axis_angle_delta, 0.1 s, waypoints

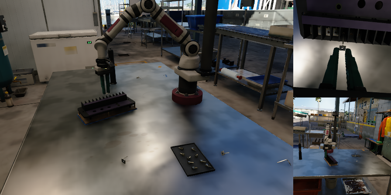R 443 -60 86, 0 -2 -100, 96 29 0, 13. Camera 518 965 480, -25 -88 -40, -96 29 -2

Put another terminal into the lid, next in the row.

position: 0.0 0.2 -1.0; rotation: 0.63 0.04 0.78 0.4; gripper: 1.1
